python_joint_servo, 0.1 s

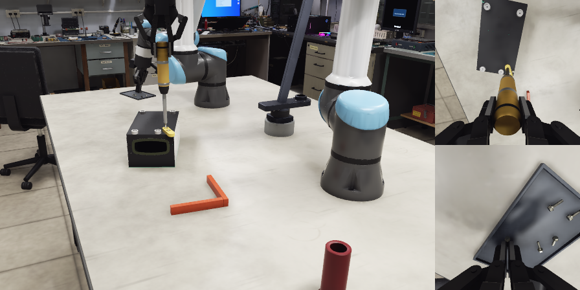R joints -78 0 151 161 81 -40, 294 -710 30, 18 -14 -97, 61 79 0, 2. L joints 26 -2 96 94 90 -78, 430 91 320, 0 0 -100, -97 24 0, 30. Camera 755 1112 471, -40 -84 -36, -91 42 1
right.servo_j([-1.370, 0.005, 2.628, 2.816, 1.412, -0.701])
right.gripper.move(0.002)
left.servo_j([0.453, -0.033, 1.674, 1.641, 1.572, -1.359])
left.gripper.move(0.030)

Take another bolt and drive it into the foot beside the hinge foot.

right.gripper.move(0.000)
left.servo_j([0.454, -0.032, 1.681, 1.649, 1.572, -1.359])
left.gripper.move(0.000)
